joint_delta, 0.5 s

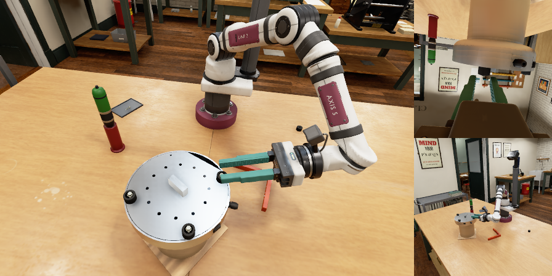R joints -35 58 74 -109 126 -89, 447 51 214, 17 -97 -19, 98 18 -3, 25. Camera 715 33 552, -72 -6 -69, -13 99 5

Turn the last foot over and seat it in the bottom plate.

R495481508506501486500
